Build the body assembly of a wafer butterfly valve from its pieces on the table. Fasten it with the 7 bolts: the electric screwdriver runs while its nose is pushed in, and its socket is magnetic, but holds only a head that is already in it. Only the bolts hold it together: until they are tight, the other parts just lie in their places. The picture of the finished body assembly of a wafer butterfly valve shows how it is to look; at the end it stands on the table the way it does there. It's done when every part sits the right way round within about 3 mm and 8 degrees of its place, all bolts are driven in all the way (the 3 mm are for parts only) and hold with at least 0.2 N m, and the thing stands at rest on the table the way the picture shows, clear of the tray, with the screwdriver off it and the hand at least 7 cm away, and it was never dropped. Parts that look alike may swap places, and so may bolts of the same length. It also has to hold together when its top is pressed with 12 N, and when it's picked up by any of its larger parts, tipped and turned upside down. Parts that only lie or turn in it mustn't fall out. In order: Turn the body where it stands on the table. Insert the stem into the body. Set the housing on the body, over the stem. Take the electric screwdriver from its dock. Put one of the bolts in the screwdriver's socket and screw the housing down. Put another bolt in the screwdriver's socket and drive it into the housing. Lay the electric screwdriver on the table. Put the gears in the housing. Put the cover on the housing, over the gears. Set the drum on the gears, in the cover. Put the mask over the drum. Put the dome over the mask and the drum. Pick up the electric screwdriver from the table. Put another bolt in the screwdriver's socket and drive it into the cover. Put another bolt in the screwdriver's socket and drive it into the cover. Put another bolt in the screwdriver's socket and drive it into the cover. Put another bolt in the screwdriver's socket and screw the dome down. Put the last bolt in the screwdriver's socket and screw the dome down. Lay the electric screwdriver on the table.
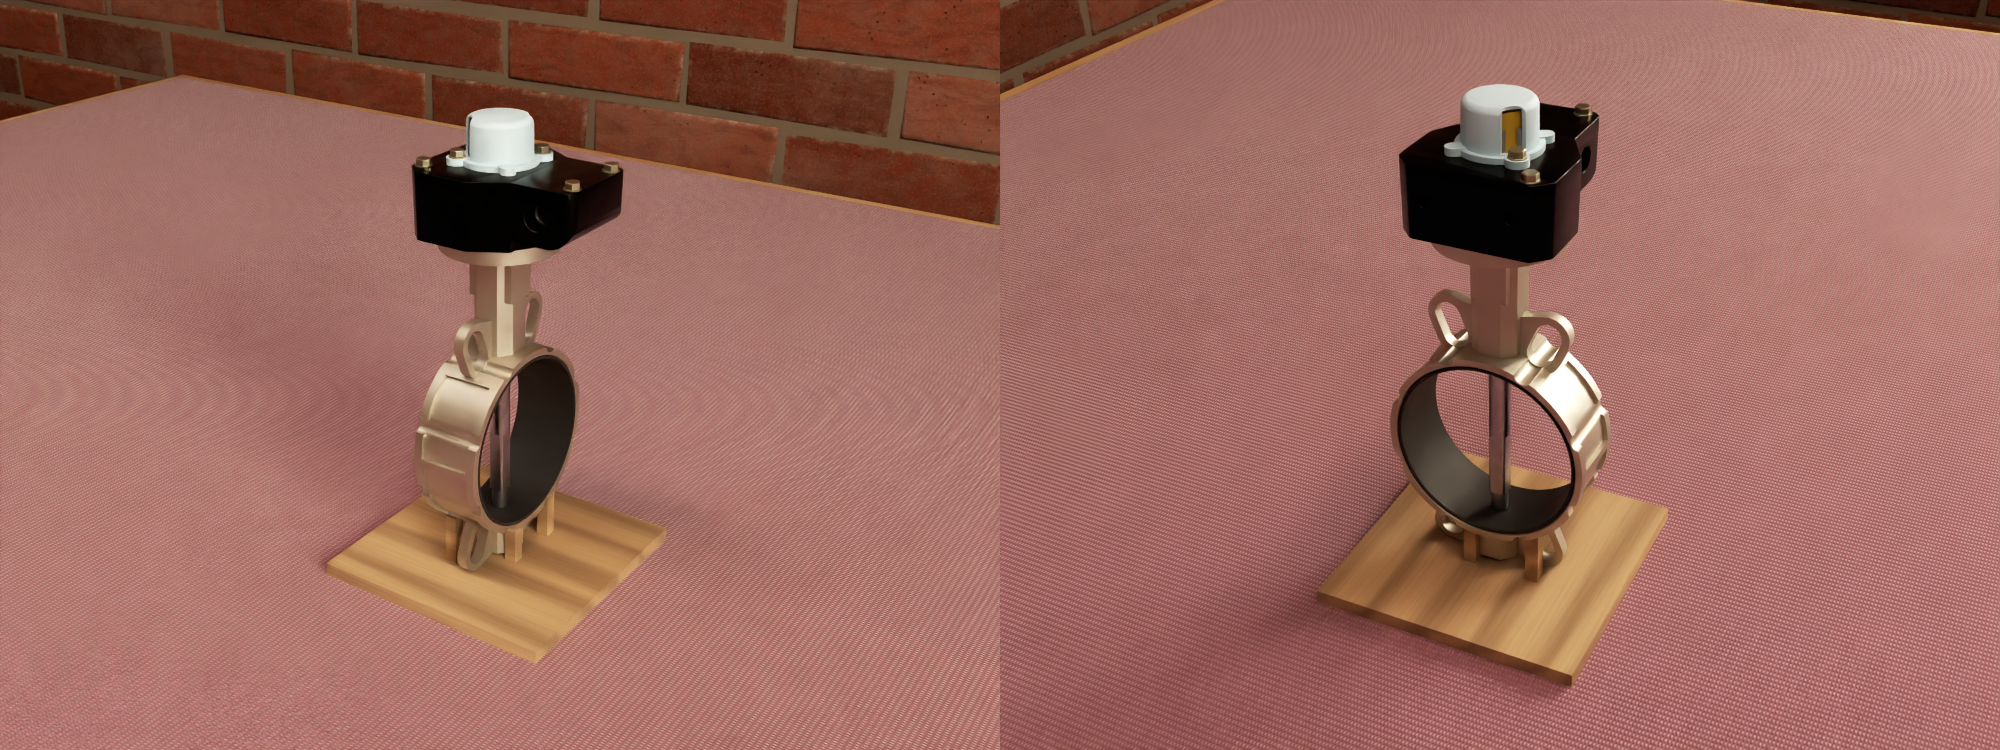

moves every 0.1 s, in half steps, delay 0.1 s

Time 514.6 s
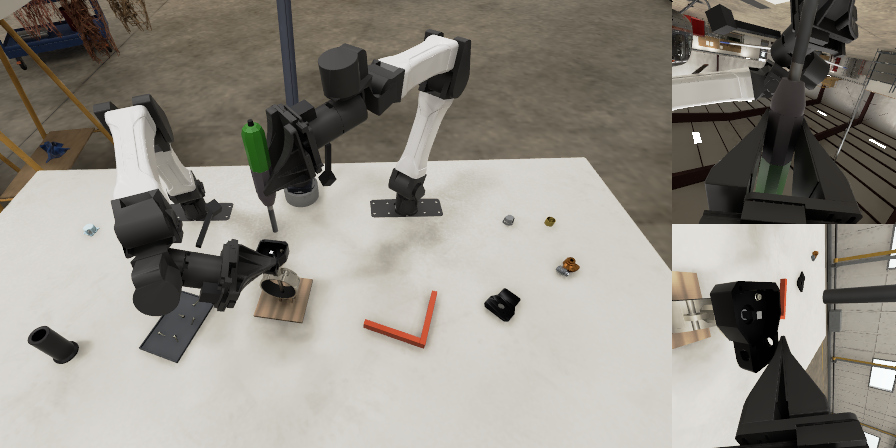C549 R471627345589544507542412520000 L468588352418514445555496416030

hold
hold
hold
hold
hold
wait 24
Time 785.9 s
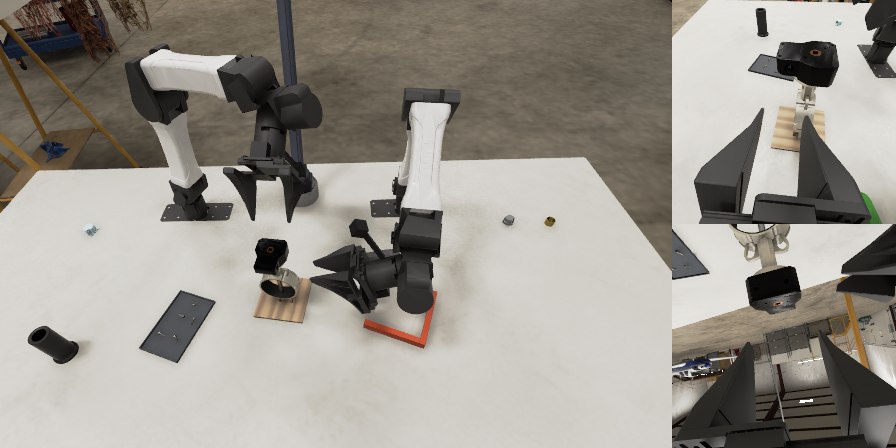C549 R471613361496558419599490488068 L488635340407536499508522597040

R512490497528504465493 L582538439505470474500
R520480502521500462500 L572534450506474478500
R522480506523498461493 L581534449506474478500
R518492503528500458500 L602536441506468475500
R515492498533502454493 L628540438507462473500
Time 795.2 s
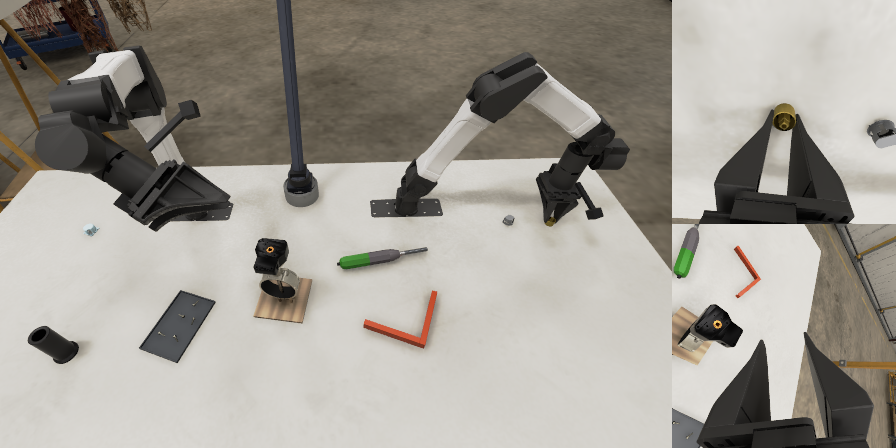C549 R457588348581547465533414462040 L639673404502600502401502512021

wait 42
L503482498
L504454500500500496500
R500498500 L506432490498504492500
L508414470493510488500
L515406451490516483500
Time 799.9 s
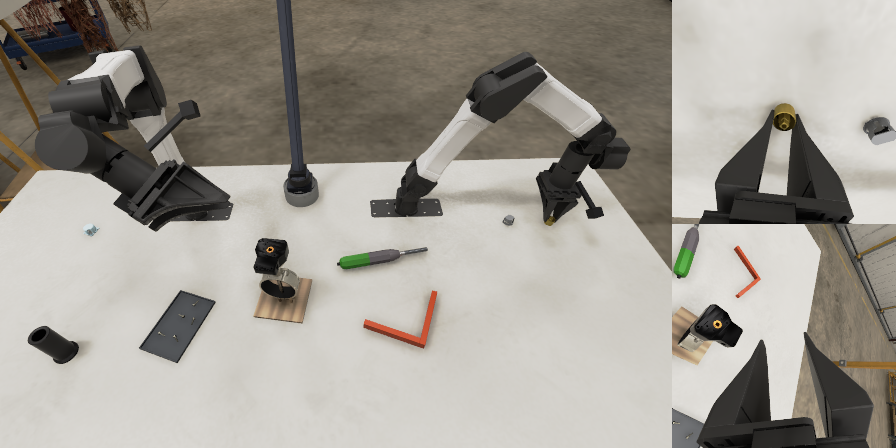C549 R457588348581547465533414462040 L639672403501600502401501513021

L521412438488522477500
L524424427486524473500
L526436426486524473500
L527440421484526470500
L531434407481532465500
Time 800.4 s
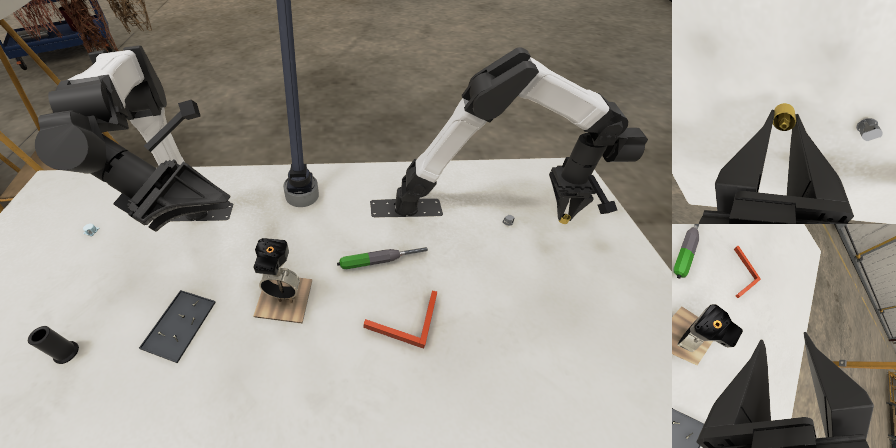C549 R457588348581547465533414462040 L641663396509600498403509521021

L526434391479538461500
L512442379476544463500
L502448371476546463500
L495452368474546464500
L489454369474546464500
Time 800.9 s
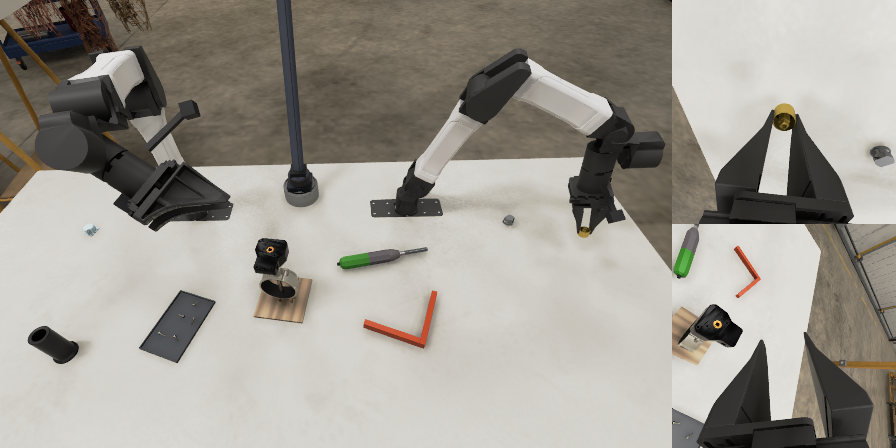C549 R457588348581547465533414462040 L643657378523596485412527539021

L485454369472546465500
L480450370471548464500
L476446370471548464500
L467444371470548465500
L456444372470548465500
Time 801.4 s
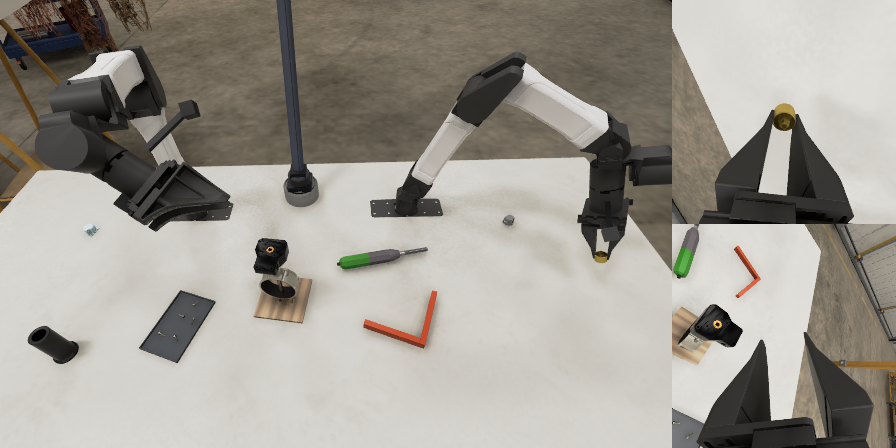C549 R457588348581547465533414462040 L639653356531589467429545555021

L446446374471548466500
L436444377469550467500
L431442380469550467500
L426442384467550468500
L419440388467550468500
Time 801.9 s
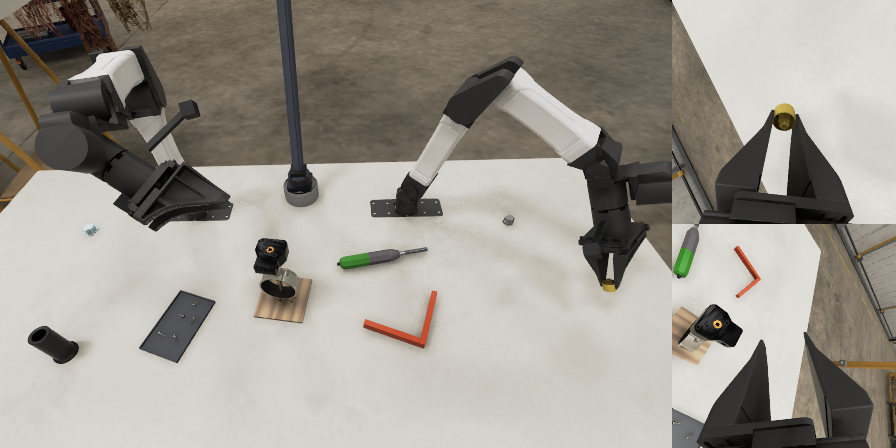C549 R457588348581547465533414462040 L629648336532579448453561564021

L409440391468550470500
L401438396466550471500
L394438400466550471500
L387438409466550474500
L382440415466550474500
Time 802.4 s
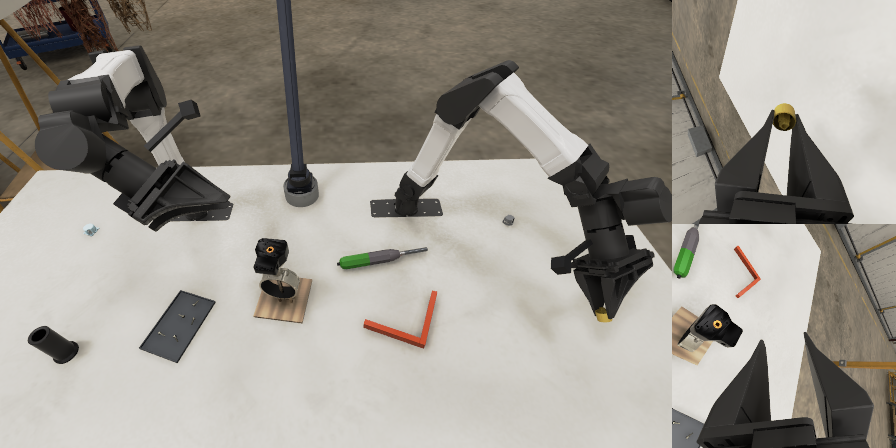C549 R457588348581547465533414462040 L614642318524567429479575563021

L375440423466552474500
L367440430467552476500
L363442438465552477500
L358442445465552477500
L354444454463552478500
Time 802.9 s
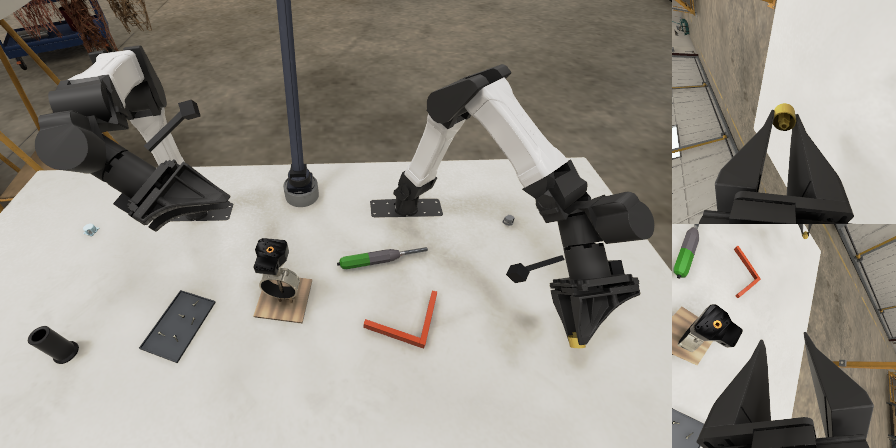C549 R457588348581547465533414462040 L592637304509554416504584554021

L351446461464552479500
L350444471464552479500
L348444479463552480500
L347440489463552480500
L345440497461552481500
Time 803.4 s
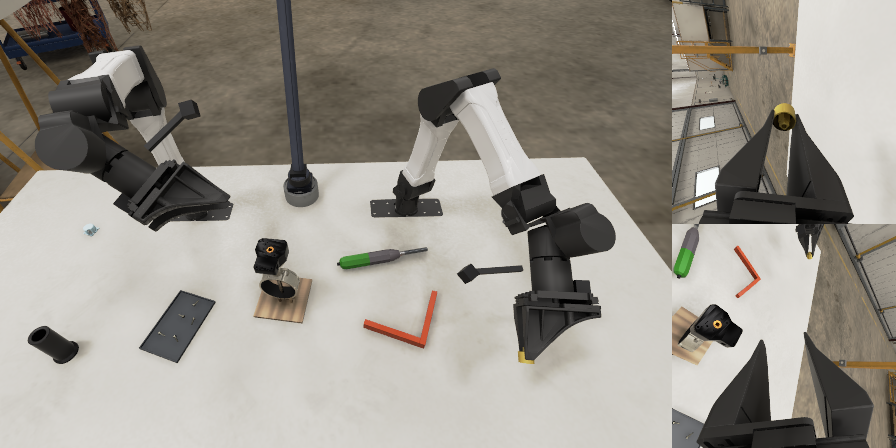C549 R457588348581547465533414462040 L567633298488541410524590537021

L346438503462550483500
L348438511460550484500
L352438518460550484500
L356440523459548485500
L360440530459548485500
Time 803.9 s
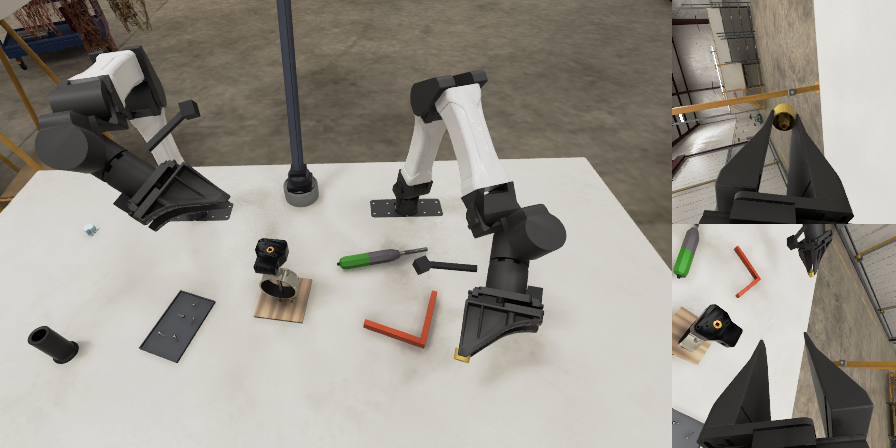C549 R457588348581546465533414462040 L541626297465528410538592514021

L364438537457548486500
L366436545455548487500
L370434552453546488500
L373434560453546491500
L374434566453546491500
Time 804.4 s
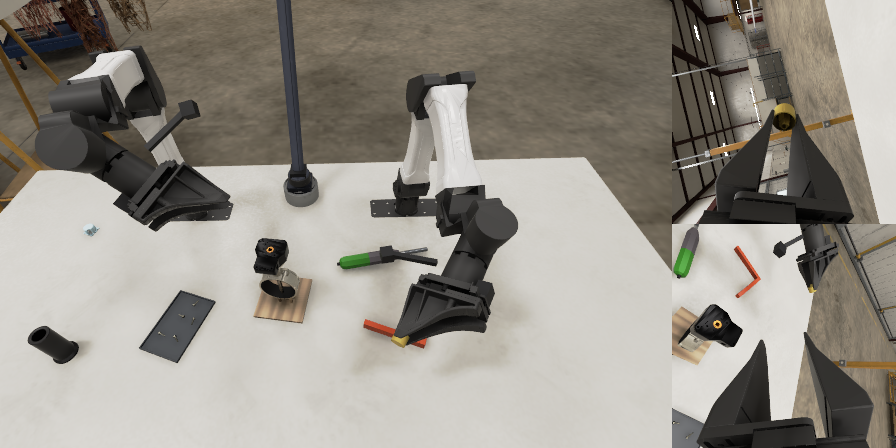C549 R457588348581546465533414462040 L518620302444514418543589486021

L378434573451546492500
L384434579451544492500
L390436584450544495500
L393436590450544495500
L398438594450544497500
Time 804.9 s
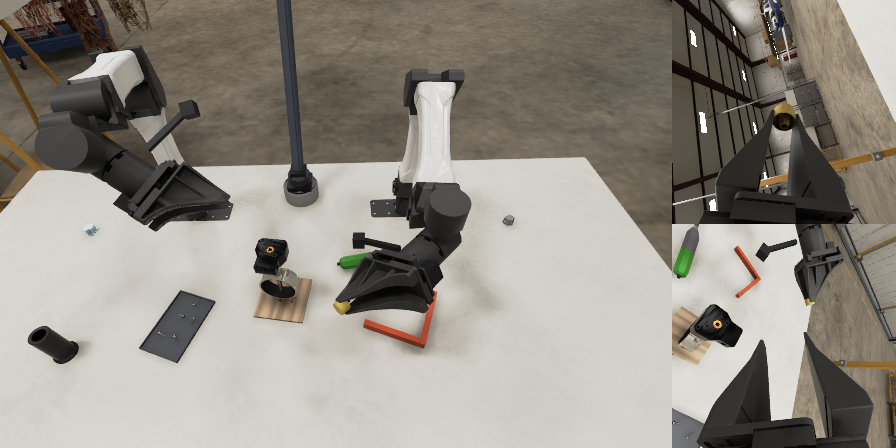C549 R457588348581546465533414462040 L497612313426500433539582457021

L402442601450542497500
L408446606449542500500
L414448610449542500500
R509506495 L422450607452540501500
R527522486503502501500 L434454600454536502500
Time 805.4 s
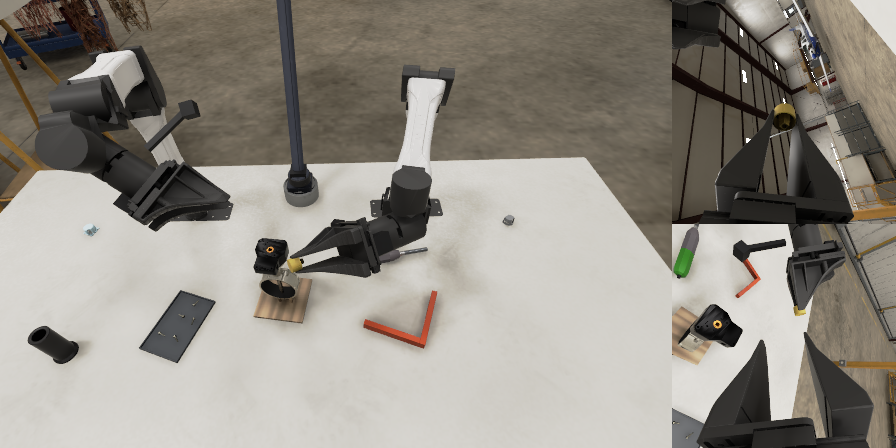C549 R457588348581546465533414462040 L480605327412488454526569432021

R539534479 L449460591459530501500
R546540475504502500500 L465468577464524503500
R543544474 L476474561472518503500
R535540472505504501500 L485480549476514503500
R524530474 L489484539
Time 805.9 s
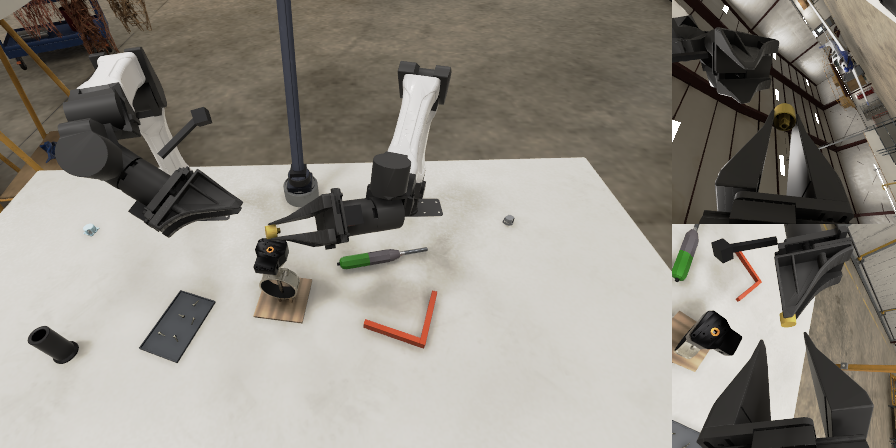C549 R463592347582547467533414461040 L471600339406481470514556419021

R517522481 L493486532
R509512488 L496488521489504502500
R504502495499502498500 L500490507496500500500
R503498501 L501494502
R501498502499500498500 L501494502498500501500
R501498502
L501494502
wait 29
R510506497
R522520489502502499500
R533530485503502498500
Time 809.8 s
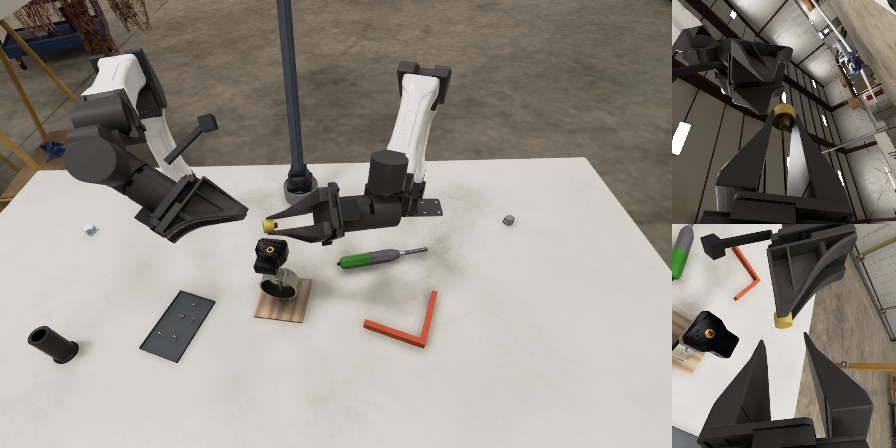C549 R464592345582546466533414461040 L471600341406479473512554417021

R540534485
R542536484
R539534479503504498500
R536534478
R533534478
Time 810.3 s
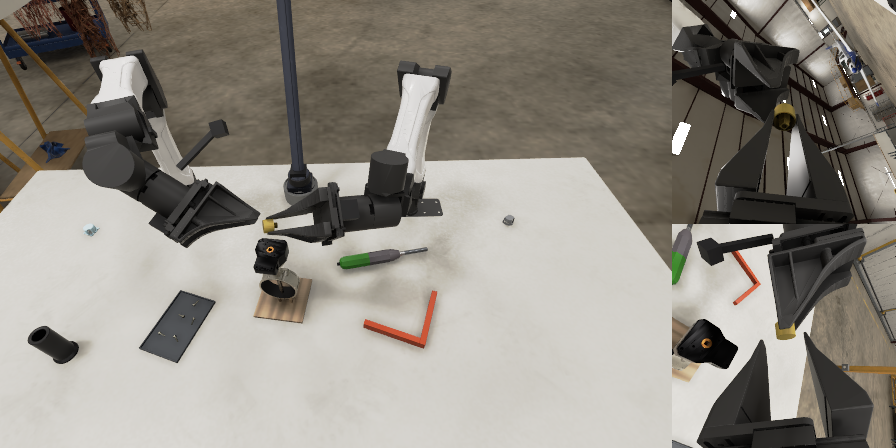C549 R469595345583546467532414461040 L471600341406479473512554417021

R529532478
R525528480503502501500
R519526482
R516524484
R510514489503502501500
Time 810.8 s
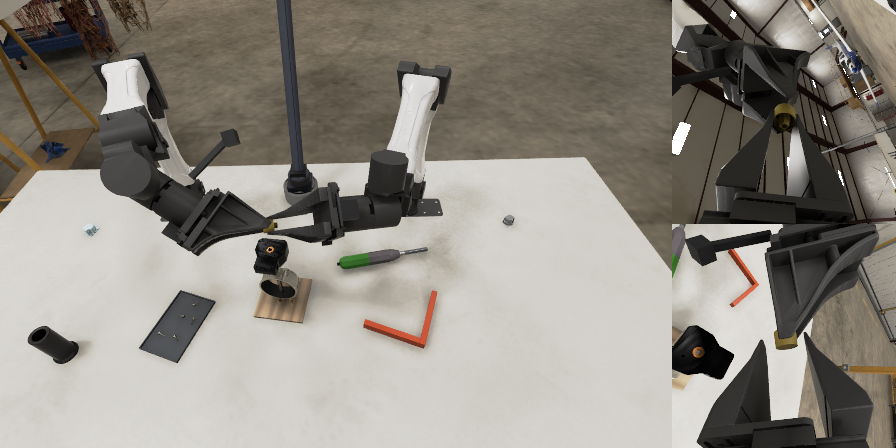C549 R473598343583545466531413461040 L471600341406479473512554417021

R503498498499500498500
R501488502
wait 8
R502490503499500498493
hold
R502490503499500498493
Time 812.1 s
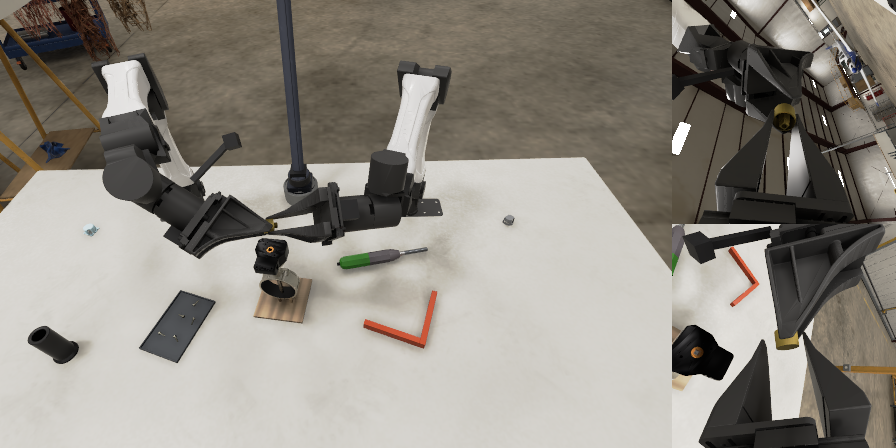C549 R473598343583545466531414460033 L471600341406479473512554417021

hold
R502490503499500498493
hold
R500492504499500498493
hold
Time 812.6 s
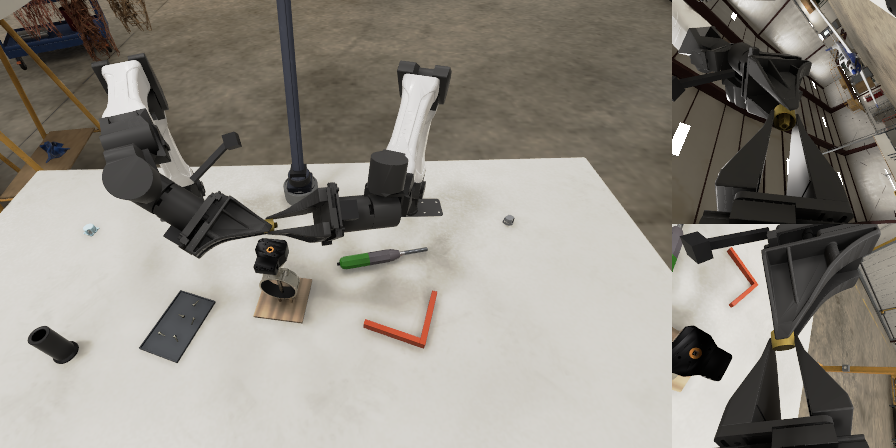C549 R473598343583545466531413461021 L471600341406480473512554417021

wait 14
L500492500497498502518
R499494503 L501494502498500501500
hold
hold
hold
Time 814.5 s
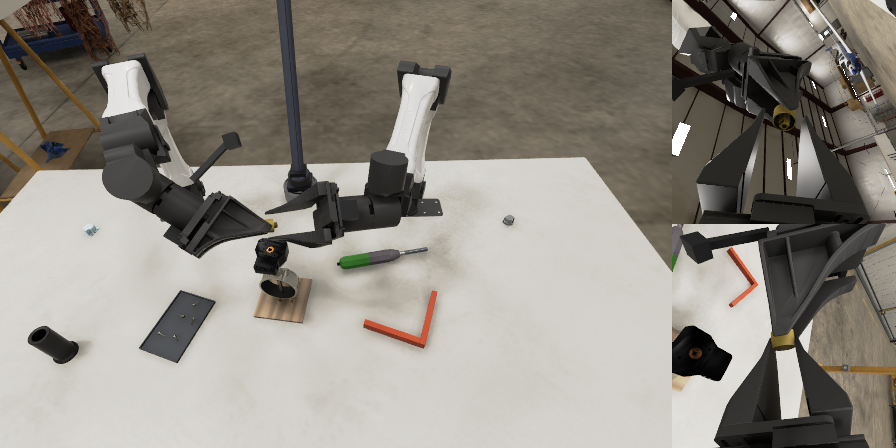C549 R473598343583544466531413461021 L471600341406480473512554417039

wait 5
L504494502
L520494509
L538496517496502500500
L551500523
L562502526
L554500528
L543498530
L532498530
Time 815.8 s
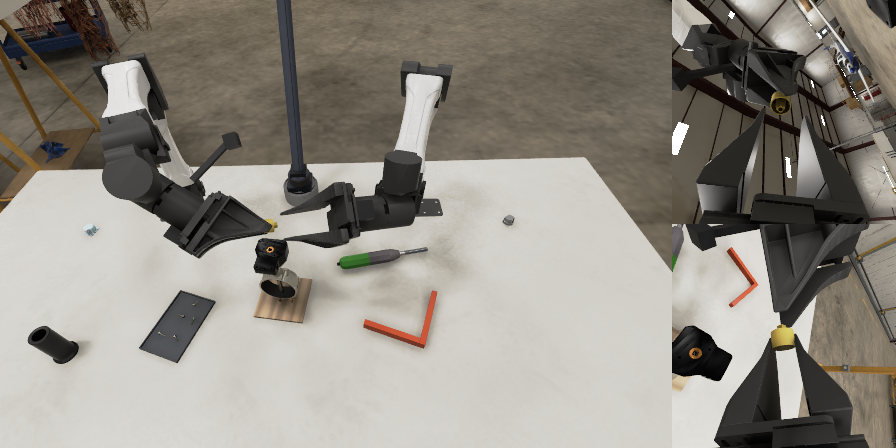C549 R473598343583544466531413461021 L478601342406480472514554417039

L525496527
hold
L513494518
hold
hold
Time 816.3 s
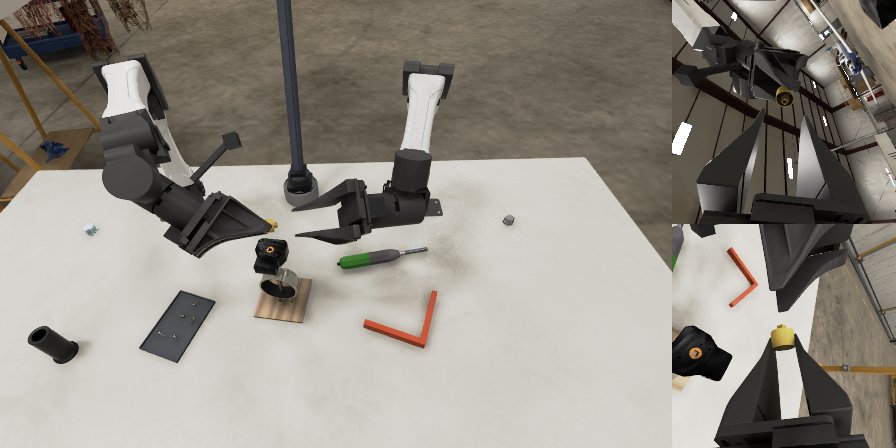C549 R473598343583544466531413461021 L481602344406480473512553416039

hold
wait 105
L503504505504500500500
L500524496521498499500
L499542487534496498500
L503550482546496498500
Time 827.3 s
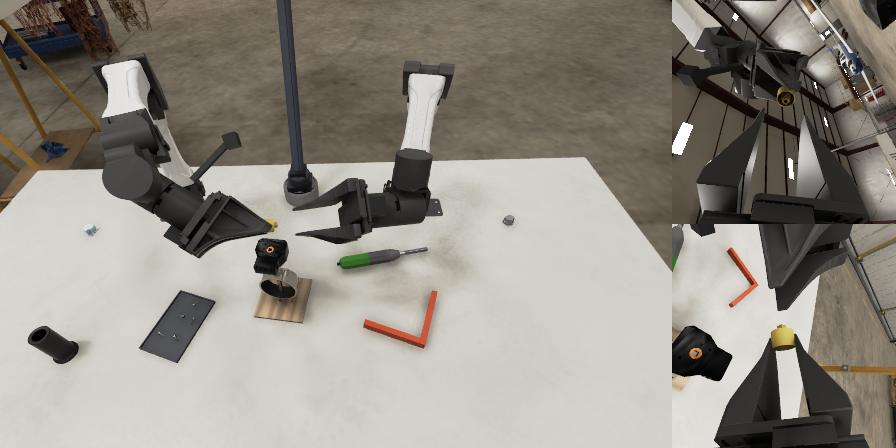C549 R473598343583544466531413461021 L481602344406480474512553416039

L507558480555494498500
L505566481562494498500
L504570484564494499500
L503570486569494498500
R504498502497498502500 L500572493569496498500
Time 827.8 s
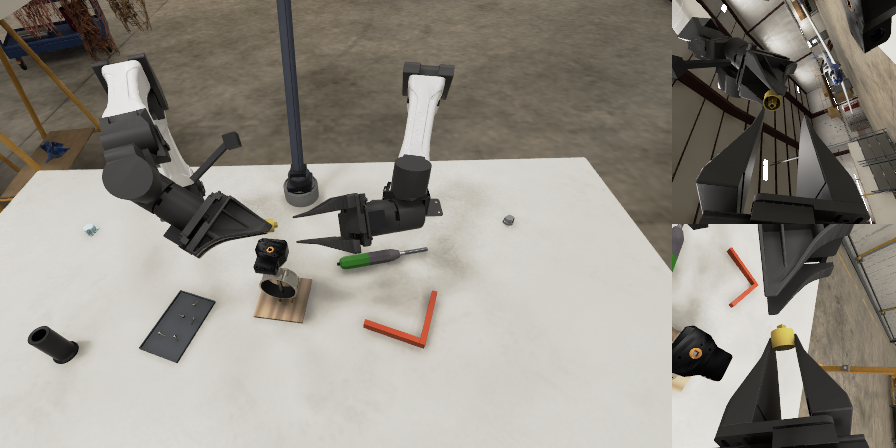C549 R473598343583544466531413461021 L481606343406485471512567427039

R508508502493496509500 L491570501571498497500
R514514503487492517500 L488568507571500497500
R517516506478488525500 L487568510573500498500
R520516507471482529500 L489568509573500498500
R519518508466480532500 L490568511573500498500
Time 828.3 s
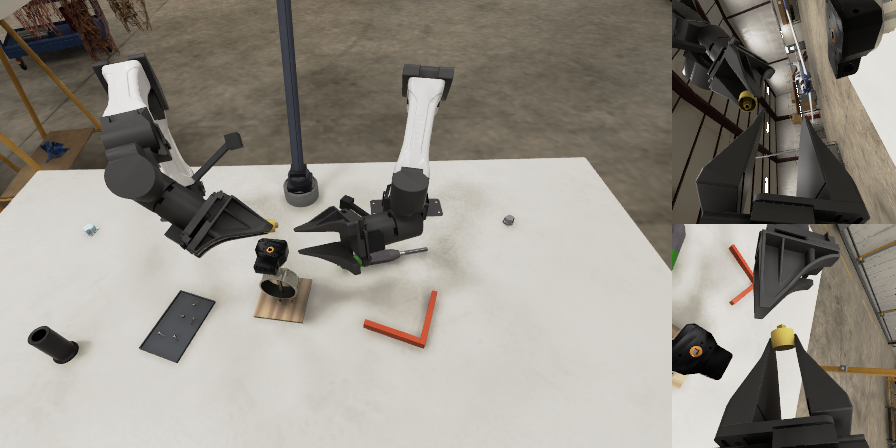C549 R474599343582546466534413464021 L480613343406496467512587453039

R516524507462478534500 L489566513573498498500
R513528506462476537500 L489562513572498496500
R511530507463476539500 L489560516571498497500
R509530507461474540500 L489558516571498497500
R505530509461474540500 L490558518571496497500
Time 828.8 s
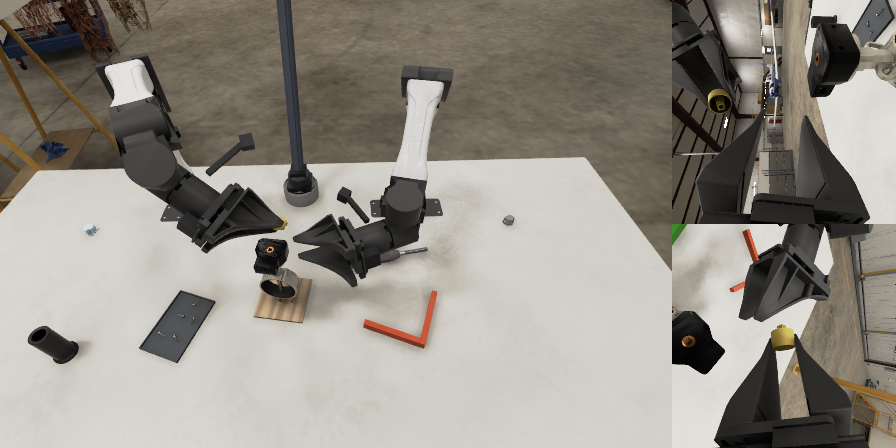C549 R477600345579551466550415487021 L479620345406506468512598483039

R501532509461472540500 L491558520572496496500
R499534510464472540500 L492558521571496495500
R498534508464470540500 L492556521569496494500
R495534508465470542500 L493554520566496493500
R492534507465468542500 L492552519560496495500
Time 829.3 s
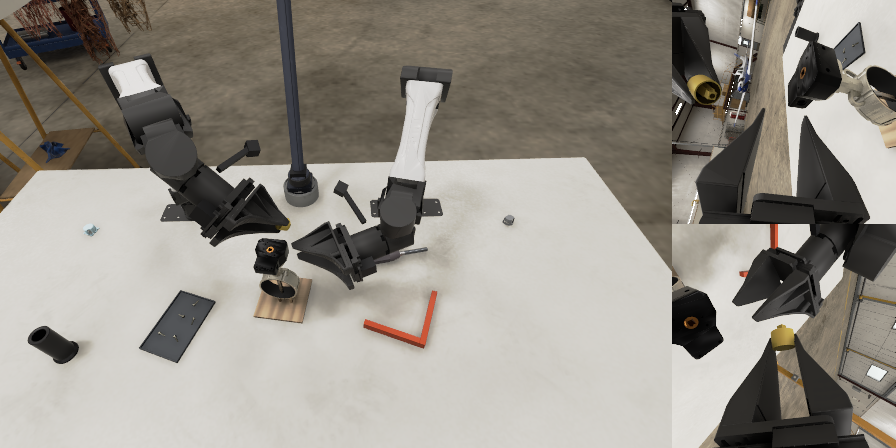C549 R479603347574558465565425513021 L478625347406516471513598514039

R490532506466468541500 L494546517552496494500
R487530505466468541500 L495542515544496495500
R485530506466466541500 L496538512536496495500
R485530506467466543500 L497534511529496494500
R482528506467464543500
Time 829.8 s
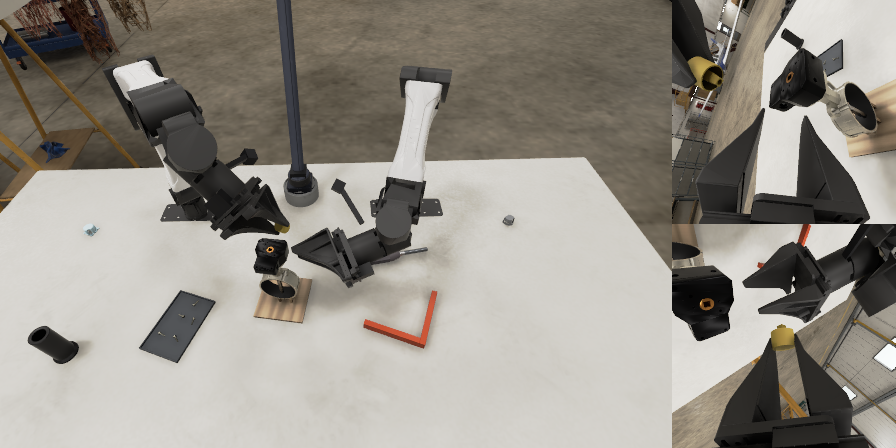C549 R478606348568565465574443537021 L477628349406524474513592536039

R481526504469464542500 L498530508520498495500
R479526503469464542500 L497520507512498497500
R477526504469464542500 L499504503504500500500
R477524504470462543500 L500494500498500501500
R477524504472462542500 L500492500
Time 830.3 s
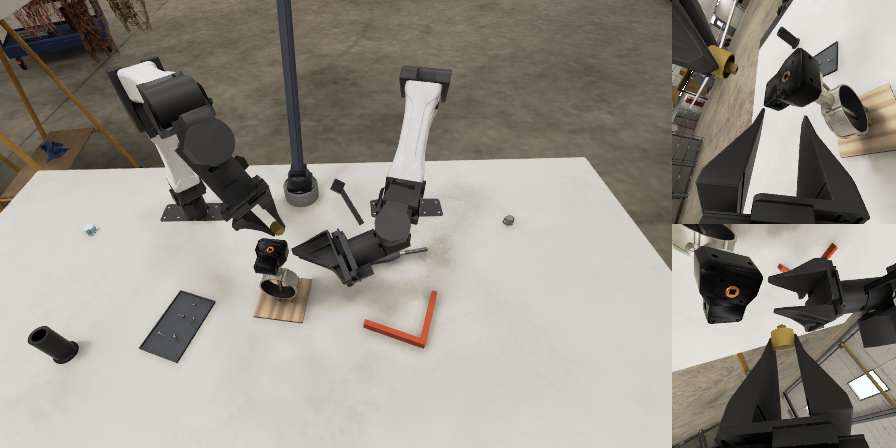C549 R476609349561572465574466558021 L478629349407526475514590541039

R478522502472462542500
R477524500474462541500
R478520499475464536500
R482510497471468526500
R488506496474474518500
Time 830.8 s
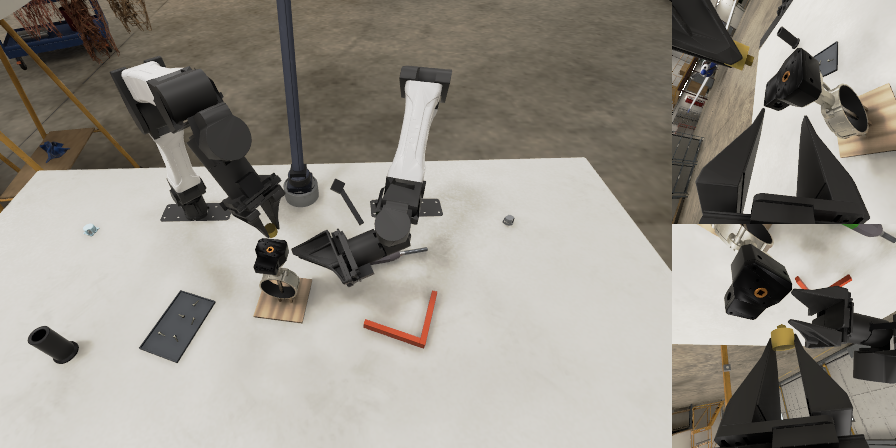C549 R473612350553577465565490575021 L478629349407525474514590541039

R491514496
R493520500
R496512500488492503500
R500502500
R502492499
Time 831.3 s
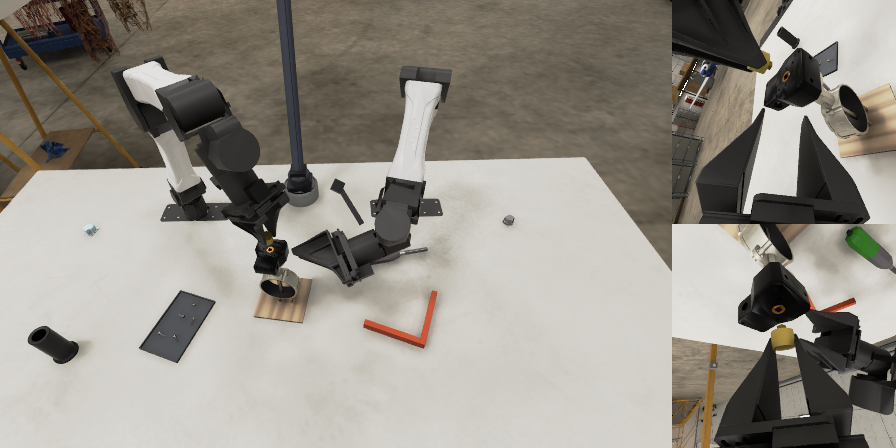C549 R470617350548580465558501582021 L478629349407525474514590541039

R503492501491496496500
R503494501496498498500
R501496502499500498500
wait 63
R504498502499498498500
R508504502500492496500
R514510503500488496500
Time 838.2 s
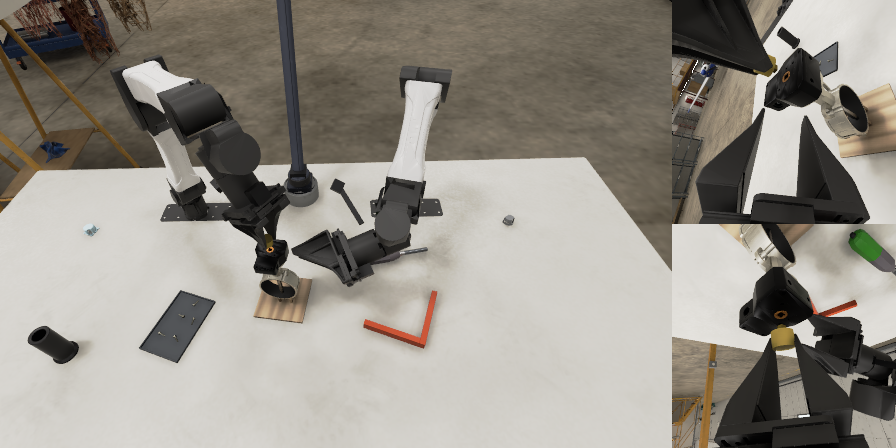C549 R470618350548580465557501582021 L478629349407525474513590541039

R511514503501488497500
R509516504
hold
R505508501499496498500
R502500499499498498500
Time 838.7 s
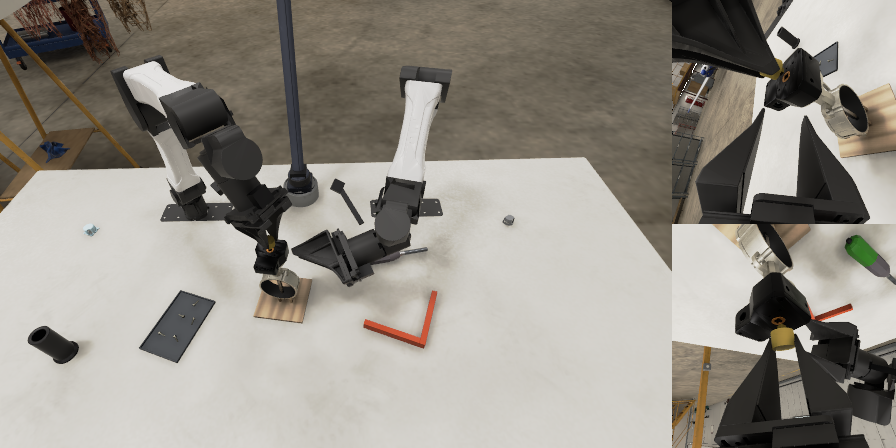C549 R471620350550580467555500584021 L478629349407525474513590541039

R500496500499500498500
R500494500
R500494500
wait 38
R499490498496502498500
R496486493491502496500
hold
hold
R496488498
R496488498
R495490499
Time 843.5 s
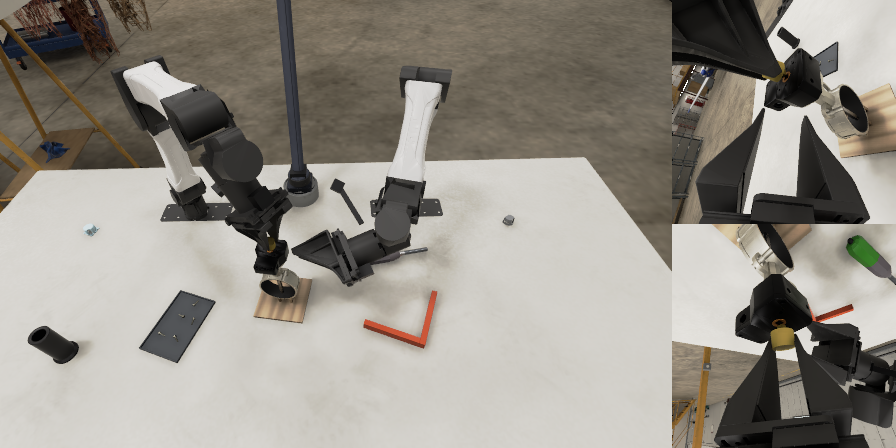C549 R471621350549580466555501583021 L478629349407525474513590541039

R495492499
R496492498493502497500
hold
R496492498
R495496499495502499500
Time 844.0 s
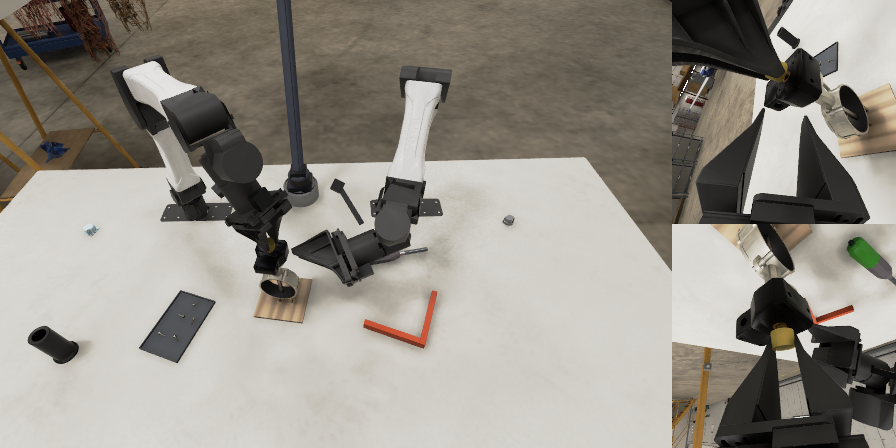C549 R470622350549580466555501583021 L478629349407525474513590541039

R499502494497502499500
R505506485498502501500
R507508477
R507508473497504502500
R509506472497506499500
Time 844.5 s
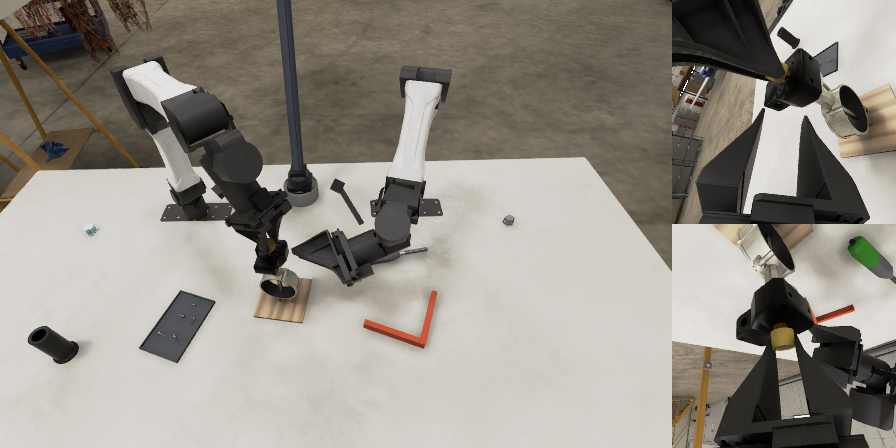C549 R470622350549580466555501583021 L478629349407525474513590541039

R512506477499506498500
R513504478
hold
R509500476496504498500
R500502469492502502500
R499502468
hold
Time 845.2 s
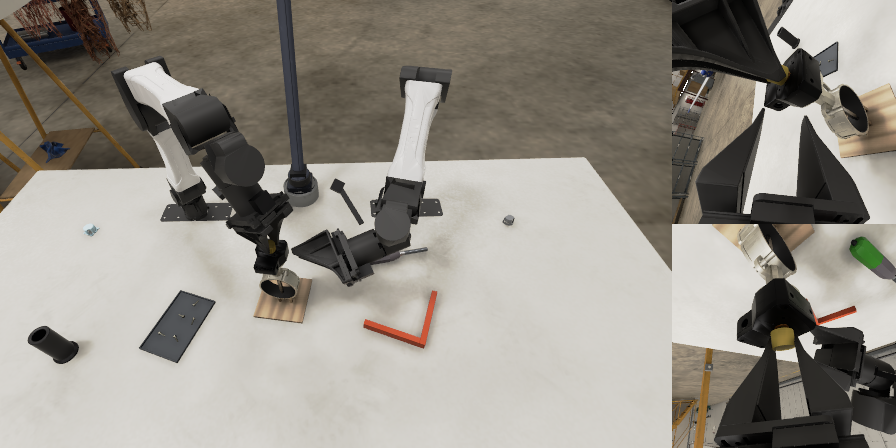C549 R471623349548581466556501583021 L478629349407525474513590541039

R501496478490500499500
R505490492488498496500
R505488497484496493500
R506490499483496491500
R504488500482498490500
R503488498484502489500
R502488499486506488500
R502488499486510488500
